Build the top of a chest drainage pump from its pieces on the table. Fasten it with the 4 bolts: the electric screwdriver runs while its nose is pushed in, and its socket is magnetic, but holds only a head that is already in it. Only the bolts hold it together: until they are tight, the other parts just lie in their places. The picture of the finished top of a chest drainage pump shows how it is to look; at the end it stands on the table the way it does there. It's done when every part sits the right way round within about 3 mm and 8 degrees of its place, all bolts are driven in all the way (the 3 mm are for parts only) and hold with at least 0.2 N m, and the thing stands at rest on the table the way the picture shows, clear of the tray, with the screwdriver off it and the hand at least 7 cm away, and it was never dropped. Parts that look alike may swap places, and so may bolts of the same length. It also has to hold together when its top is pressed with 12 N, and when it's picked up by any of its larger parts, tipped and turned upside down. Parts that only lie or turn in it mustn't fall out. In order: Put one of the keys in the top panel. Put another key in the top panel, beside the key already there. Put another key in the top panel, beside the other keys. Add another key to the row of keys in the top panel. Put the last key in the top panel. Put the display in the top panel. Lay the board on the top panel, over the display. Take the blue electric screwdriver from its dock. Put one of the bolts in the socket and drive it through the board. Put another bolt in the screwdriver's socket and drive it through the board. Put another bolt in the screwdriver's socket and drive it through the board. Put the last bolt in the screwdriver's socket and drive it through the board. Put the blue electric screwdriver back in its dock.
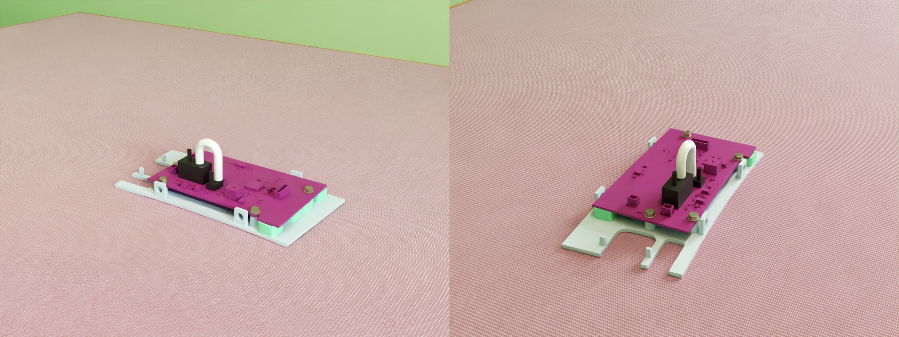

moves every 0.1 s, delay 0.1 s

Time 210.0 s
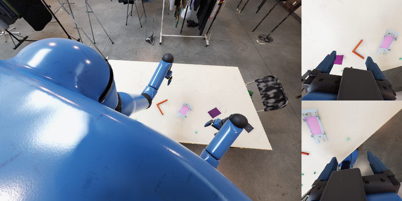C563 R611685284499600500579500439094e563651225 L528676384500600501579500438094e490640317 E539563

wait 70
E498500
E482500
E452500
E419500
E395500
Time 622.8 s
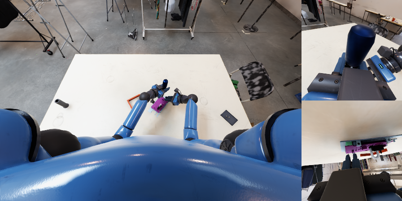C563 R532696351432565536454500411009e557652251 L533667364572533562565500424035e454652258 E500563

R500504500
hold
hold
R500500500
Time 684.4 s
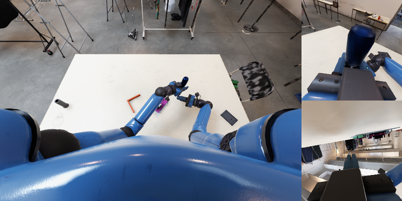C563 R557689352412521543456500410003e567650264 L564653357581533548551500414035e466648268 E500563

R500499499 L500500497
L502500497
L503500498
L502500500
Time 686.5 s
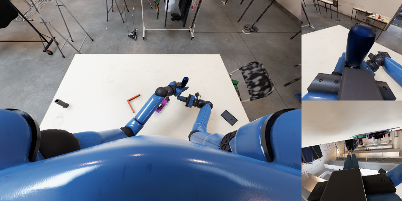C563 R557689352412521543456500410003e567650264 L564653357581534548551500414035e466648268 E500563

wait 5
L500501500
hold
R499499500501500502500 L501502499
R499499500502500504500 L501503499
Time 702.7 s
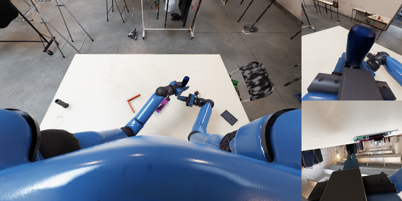C563 R558689352414530541457500410003e566650263 L565652357581533548551500414035e467648268 E500563

L498502501
L497501500
L496500498
L498499496
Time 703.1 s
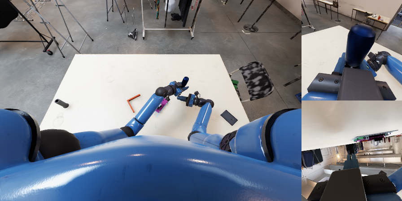C563 R558689352414531541457500410003e566650263 L564653357581533548551500414035e466648268 E500563

L501499496
L503500498
L503500499
L502499501
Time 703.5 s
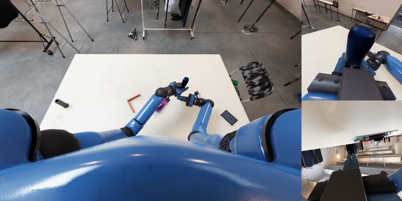C563 R558689352414531541457500410003e566650263 L565653356581533548551501414035e467648268 E500563

L501499502
L500499502
L498499501
L497499500
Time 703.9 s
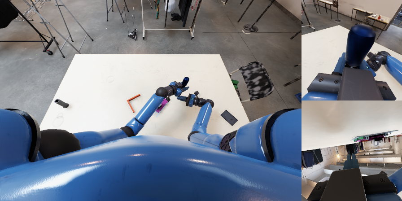C563 R558689352414531541457500410003e566650263 L565653357581533548551500414035e467648268 E500563

L497500498
hold
L500500497
L502499498
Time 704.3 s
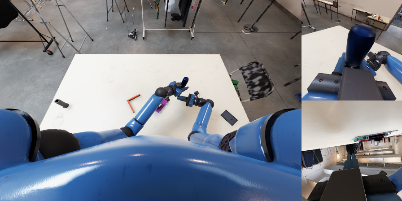C563 R558689352414531541457500410003e566650263 L564653357581533548551500414035e466648268 E500563

L502499499
L502498500
L501498501
L500498501
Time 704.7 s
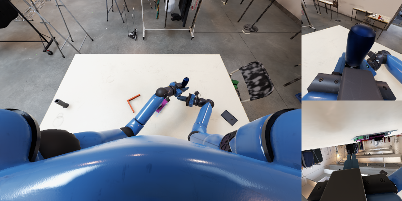C563 R558689352414530541457500410003e566650263 L565654356581534548551501414035e467648268 E500563

L499497501
L499497500
hold
L500498499
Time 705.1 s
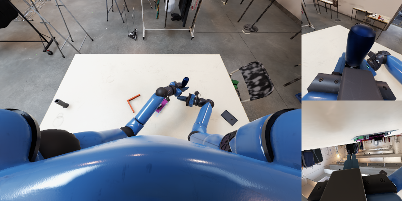C563 R558689352414530541457500410003e566650263 L565654357581533548551500414035e467648268 E500563

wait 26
R499502499500500499514
R499502499500500499513
hold
hold
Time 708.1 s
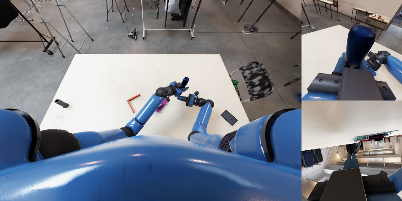C563 R558689352414531541457500410003e566650263 L565653357581533548551500414035e467648268 E500563

R500499500
hold
hold
R502498498 L499498499
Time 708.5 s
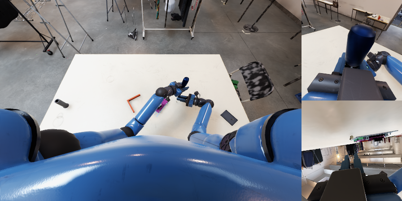C563 R558689352414531541457500410016e566650263 L565653357581533548551500414035e467648268 E500563

R505497497 L498495499499501501500
R509496492 L494495497498505504500
R512494487500499499500 L490498494497510506500
R508492479501497496500 L485503491495515508500
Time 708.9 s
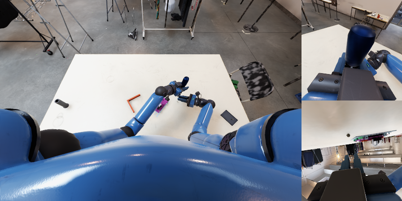C563 R561688350414531541457501410016e566651261 L563652356582537543546500411035e466647270 E500563

R501490470503495493500 L480508488494521509500
R493489462504492490500 L478510485495526506500
R487488457506490487495 L477510484496528502500
R485488458508489484500 L477509485498528497500
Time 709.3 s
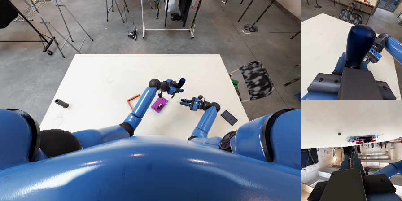C563 R561683336415540535466510407016e559652251 L555656350587548511515497401035e465645277 E500563

R486487463510488482500 L477508487499528493500
R490484473512487481504 L480508489500524491500
R495482483514487479500 L484510491501519490500
R497482490515486479500 L490512494501513492500
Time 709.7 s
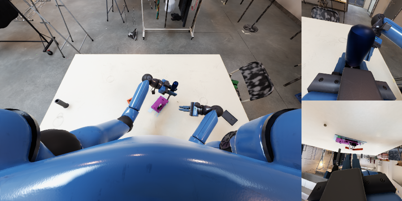C563 R556677321424558530489533406009e551652240 L546661345589538477476497403035e463642285 E500563

R494483492515485479500 L495511497501507495500
R487487489514484480500 L498509498
R479492484512482482500 L499507498
R473500478510481484500
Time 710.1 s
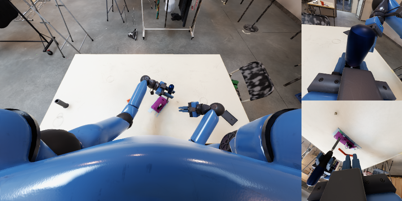C563 R551671317438574528524551418009e548651233 L544666343589533469467500406035e463641286 E500563

R468507473508481485500 L500500500
R468512471505483488500 L500499500
R471515470504485490500
R475515476505484489500
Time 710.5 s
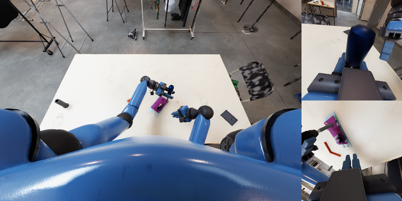C563 R538675305449583521556551434009e548647216 L544666343589533469467500406035e463641286 E500563

R477513485506483488500
R478510498510482487500
R479509511513480486500
R479510520514479486500 L500499500500501500500
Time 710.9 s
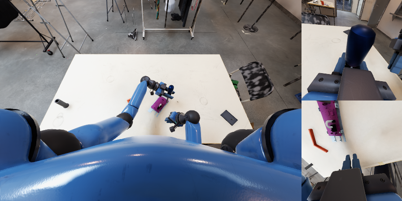C563 R528680301461590520580544460009e561646212 L544666343589533469467500406035e463641287 E500563

R478511526515479486500
R478512531515479486500
R478512535515479486500
R479513539515480486500
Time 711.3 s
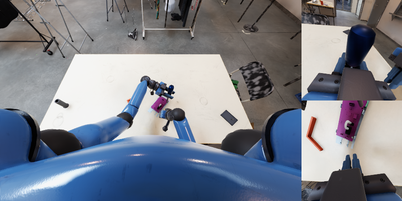C563 R518686313473592530596529498009e565650226 L544666343589533468466500406035e463641287 E500563

R480514542515481487500
R483514542513483489500
R487514539511485491500
R491514530508490493500
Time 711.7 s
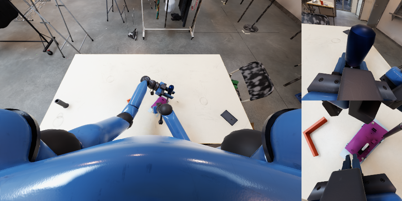C563 R509692331480589542595508529009e560652239 L544666343589533468466500406035e463641287 E500563

R496514520505494496500
R499511511
R500507504501499500500 L500499500
R500504500
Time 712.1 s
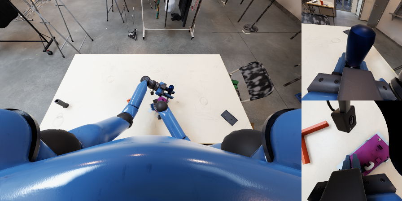C563 R507698339481587546593500538009e558652242 L544666343589533468466500406035e463641287 E500563

hold
hold
hold
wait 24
R500501500
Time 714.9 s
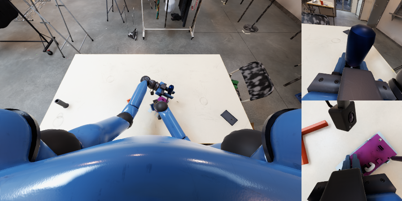C563 R507699339481587546592500538009e558652242 L544667343589533468466500406035e463641287 E500563

R500503499 L499501499
R499505499 L499503499
R499506500 L500503499
R499505501 L500501500
